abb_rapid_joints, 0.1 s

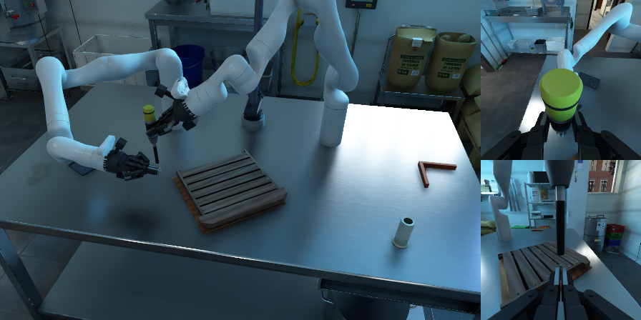R joints -58 88 -62 89 -12 60 119, 519 -244 126, 0 99 -12, 100 0 0, 2. L joints 34 36 0 83 -68 43 -83, 518 -210 290, 7 -81 -58, -100 -9 -1, 31. Camera 1415 218 914, -78 -15 -61, -19 98 0
T_ROB_R: MoveAbsJ [-57.8,88.0,-61.5,89.0,-11.8,60.4,118.7], vmax, fine, tool0;
T_ROB_R: g_MoveTo 1.6;
T_ROB_L: MoveAbsJ [33.5,36.4,-0.2,83.2,-67.6,43.0,-82.9], vmax, fine, tool0;
T_ROB_L: g_MoveTo 31.4;

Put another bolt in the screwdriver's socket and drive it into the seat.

T_ROB_R: g_MoveTo 0.0;
T_ROB_L: MoveAbsJ [33.1,36.8,-0.6,83.9,-68.5,42.5,-81.5], vmax, fine, tool0;
T_ROB_L: g_MoveTo 0.4;
